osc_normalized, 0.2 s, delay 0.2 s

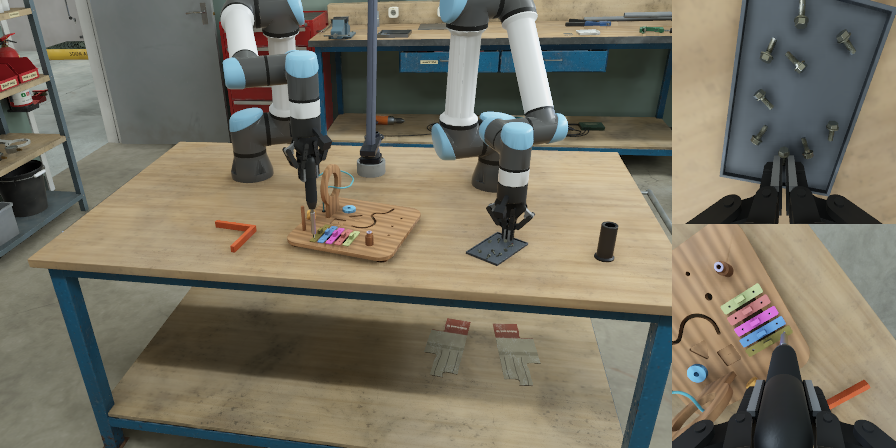R 544 -73 226, -1 -1 -100, 74 -68 0, 30. L 454 443 28, -1 0 -100, -38 -93 0, 3. Camera 1915 318 796, -87 -21 -46, -21 98 -5

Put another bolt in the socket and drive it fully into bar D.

[-0.001, 0.000, -0.018, 0.000, 0.000, 0.000, 0.52, 0.000, 0.000, 0.000, 0.000, 0.000, 0.000, 1.00]
